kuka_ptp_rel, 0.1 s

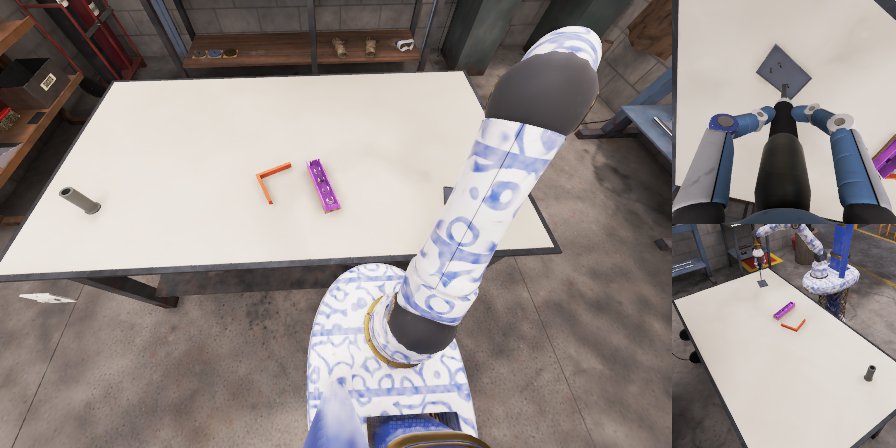R joints 22 31 -21 84 12 67 -132, 479 -298 182, 2 0 -100, 4 100 0, 23, tips 0 -20 147, 17 8 146, -17 10 147. Torso joints 454. Base. Camera 5 148 700, 48 -2 -88, -5 -100 0

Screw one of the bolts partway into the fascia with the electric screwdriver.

PTP_REL {A1 -0.27, A2 0.42, A3 -0.74, A4 -0.38, A5 0.47, A6 0.11, A7 3.55}
GRIP(7.9)
